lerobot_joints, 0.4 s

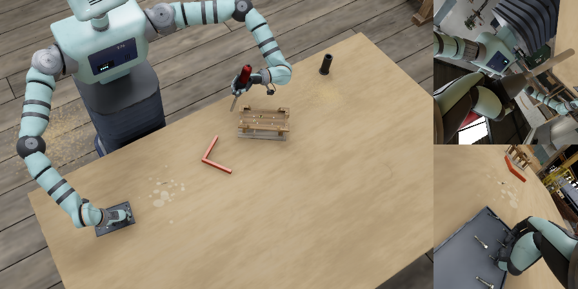R joints 74 52 -86 55 -58 60 80, 596 -250 2, 0 0 -100, 21 98 0, 4, tips 15 27 90, 15 51 91, 5 37 62. L joints 78 87 -95 75 -34 129 -67, 455 330 256, 38 -92 -7, 91 39 -12, 0, tips 13 -34 102, 17 -39 103, 5 -35 101. Torso joints 208. Base. Camera 1260 -231 1492, -44 27 -86, 51 86 0
{"right_j1.pos": 74.4, "right_j2.pos": 51.9, "right_j3.pos": -86.2, "right_j4.pos": 54.9, "right_j5.pos": -58.1, "right_j6.pos": 60.2, "right_j7.pos": 80.2, "right_grip.pos": 5, "right_thumb_x.pos": 14.9, "right_thumb_y.pos": 26.9, "right_thumb_z.pos": 90.2, "right_index_x.pos": 15.3, "right_index_y.pos": 51.1, "right_index_z.pos": 91.2, "right_middle_x.pos": 5.5, "right_middle_y.pos": 36.5, "right_middle_z.pos": 62.0, "left_j1.pos": 77.6, "left_j2.pos": 86.5, "left_j3.pos": -95.1, "left_j4.pos": 75.5, "left_j5.pos": -33.9, "left_j6.pos": 128.7, "left_j7.pos": -66.9, "left_grip.pos": 0, "left_thumb_x.pos": 12.6, "left_thumb_y.pos": -34.3, "left_thumb_z.pos": 101.8, "left_index_x.pos": 17.4, "left_index_y.pos": -39.3, "left_index_z.pos": 103.0, "left_middle_x.pos": 5.0, "left_middle_y.pos": -35.4, "left_middle_z.pos": 101.4, "t1.pos": 207.8, "forward.pos": 0.0, "left.pos": 0.0, "turn_left.pos": 0.0}

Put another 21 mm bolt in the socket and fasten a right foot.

{"right_j1.pos": 74.7, "right_j2.pos": 53.1, "right_j3.pos": -86.0, "right_j4.pos": 56.5, "right_j5.pos": -58.3, "right_j6.pos": 59.7, "right_j7.pos": 81.0, "right_grip.pos": 0, "right_thumb_x.pos": 14.9, "right_thumb_y.pos": 32.6, "right_thumb_z.pos": 88.2, "right_index_x.pos": 15.5, "right_index_y.pos": 45.4, "right_index_z.pos": 89.4, "right_middle_x.pos": 5.5, "right_middle_y.pos": 36.5, "right_middle_z.pos": 57.2, "left_j1.pos": 80.7, "left_j2.pos": 83.7, "left_j3.pos": -101.1, "left_j4.pos": 83.3, "left_j5.pos": -13.2, "left_j6.pos": 113.3, "left_j7.pos": -50.2, "left_grip.pos": 0, "left_thumb_x.pos": 13.6, "left_thumb_y.pos": -57.4, "left_thumb_z.pos": 90.7, "left_index_x.pos": 15.0, "left_index_y.pos": -21.0, "left_index_z.pos": 92.3, "left_middle_x.pos": 4.1, "left_middle_y.pos": -32.4, "left_middle_z.pos": 99.6, "t1.pos": 201.4, "forward.pos": 0.0, "left.pos": -0.1, "turn_left.pos": 0.0}
